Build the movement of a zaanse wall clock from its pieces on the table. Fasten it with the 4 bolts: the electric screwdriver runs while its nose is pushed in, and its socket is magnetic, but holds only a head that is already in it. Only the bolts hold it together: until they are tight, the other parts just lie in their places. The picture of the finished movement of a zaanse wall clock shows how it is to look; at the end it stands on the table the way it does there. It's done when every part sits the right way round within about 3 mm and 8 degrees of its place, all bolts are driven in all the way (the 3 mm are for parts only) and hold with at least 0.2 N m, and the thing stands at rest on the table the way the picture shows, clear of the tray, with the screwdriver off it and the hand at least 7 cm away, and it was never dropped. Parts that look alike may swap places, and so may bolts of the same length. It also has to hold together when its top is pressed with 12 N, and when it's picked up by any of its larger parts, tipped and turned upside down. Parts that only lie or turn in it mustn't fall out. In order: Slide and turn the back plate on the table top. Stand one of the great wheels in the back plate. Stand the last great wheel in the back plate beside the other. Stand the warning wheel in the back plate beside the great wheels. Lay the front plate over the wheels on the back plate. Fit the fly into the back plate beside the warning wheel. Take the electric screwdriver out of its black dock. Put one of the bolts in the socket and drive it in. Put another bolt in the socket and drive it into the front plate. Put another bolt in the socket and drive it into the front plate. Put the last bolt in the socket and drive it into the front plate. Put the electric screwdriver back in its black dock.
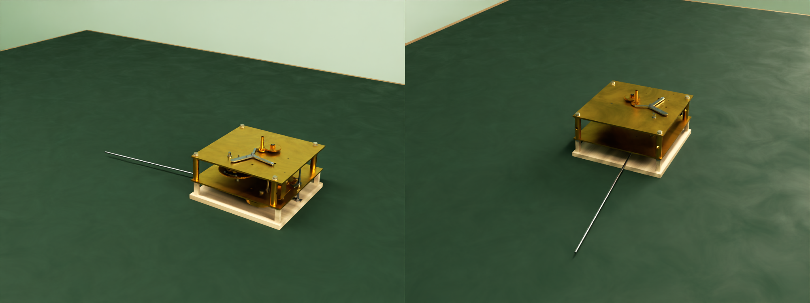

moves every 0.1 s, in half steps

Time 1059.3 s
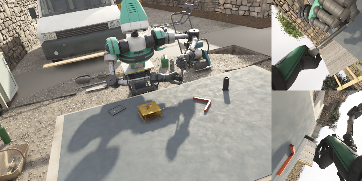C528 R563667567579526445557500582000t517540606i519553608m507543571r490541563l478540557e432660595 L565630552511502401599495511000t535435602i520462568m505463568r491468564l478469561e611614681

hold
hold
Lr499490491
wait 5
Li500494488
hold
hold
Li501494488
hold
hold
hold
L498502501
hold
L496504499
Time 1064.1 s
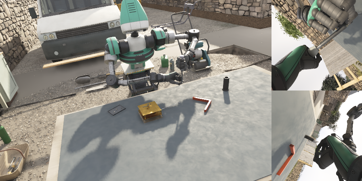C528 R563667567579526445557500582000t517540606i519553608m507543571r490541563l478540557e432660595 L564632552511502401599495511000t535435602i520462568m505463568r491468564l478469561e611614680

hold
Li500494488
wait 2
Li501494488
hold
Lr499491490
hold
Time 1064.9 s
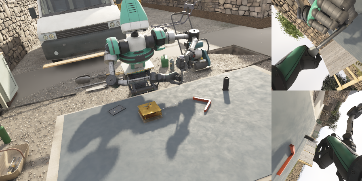C528 R563667567579526445557500582000t517540606i519553608m507543571r490541563l478540557e432660595 L564632552511502401599495511000t535435602i520462568m505463568r491468564l478469561e611614680

L500496500t499495496
hold
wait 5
Lt499495498
hold
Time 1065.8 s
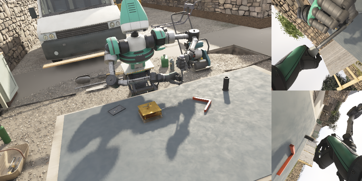C528 R563667567579526445557500582000t517540606i519553608m507543571r490541563l478540557e432660595 L564631552511502401599495511000t535435603i520462568m505463568r491468564l478469561e611614680

hold
Li502494488
hold
Lt498495496
Li501494488
hold
hold
hold
hold
hold
Lr499490491
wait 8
Lt499495498
hold
hold
hold
hold
hold
L500500502t499494496
Lr499491490
hold
hold
L500500502
hold
Lt498494496i500494488
hold
L498502500
Lt499494496i501494488
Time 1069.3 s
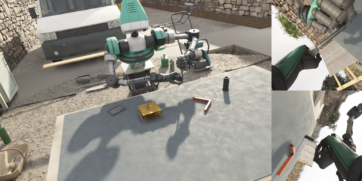C528 R563667567579526445557500582000t517540606i519553608m507543571r490541563l478540557e432660595 L565632552511502401599495511000t535435602i520462568m505463568r491468564l478469561e611614681

hold
hold
L500502502
hold
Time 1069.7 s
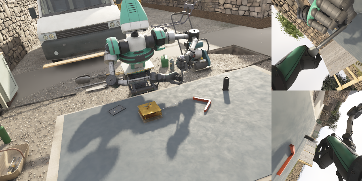C528 R563667567579526445557500582000t517540606i519553608m507543571r490541563l478540557e432660595 L565632552511502401599495511000t535435602i520462568m505463568r491468564l478469561e611614680

hold
L498498500
Lr498490491
hold
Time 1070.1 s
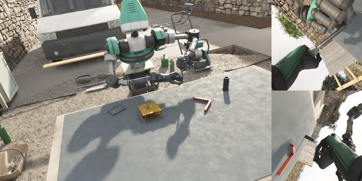C528 R563667567579526445557500582000t517540606i519553608m507543571r490541563l478540557e432660595 L565632552511502401599495511000t535435602i520462568m505463568r491468564l478469561e611614680

hold
Rt501501500
hold
Lt499494495
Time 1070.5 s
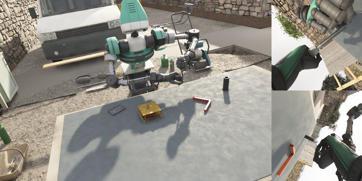C528 R563667567579526445557500582000t518540606i519553608m507543571r490541563l478540557e432660595 L565632552511502401599495511000t535435602i520462568m505463568r490468564l478469561e611614680

Lr499490490
Li502494488
hold
Lt498495497
hold
Li501494488
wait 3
Lr499490490
Lt499496498
hold
hold
Rt499501499
hold
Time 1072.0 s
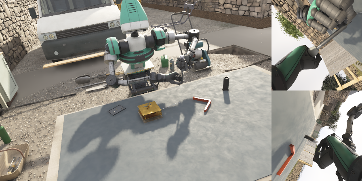C528 R563667567579526445557500582000t518540606i519553608m507543571r490541563l478540557e432660595 L565632552511502401599495511000t535435602i520462568m505463568r491468564l478469561e611614680

hold
hold
hold
hold
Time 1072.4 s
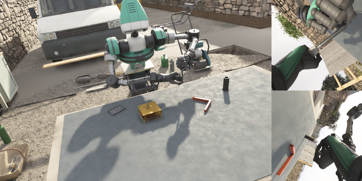C528 R563667567579526445557500582000t517540606i519553608m507543571r490541563l478540557e432660595 L565632552511502401599495511000t535435602i520462568m505463568r491468564l478469561e611614680

Rt500501500
hold
hold
hold
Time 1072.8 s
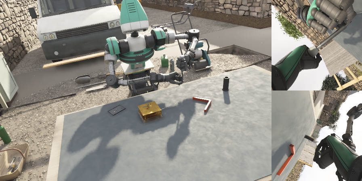C528 R563667567579526445557500582000t518540606i519553608m507543571r490541563l478540557e432660595 L565632552511502401599495511000t535435602i520462568m505463568r491468564l478469561e611614680

hold
hold
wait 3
Li500494488
hold
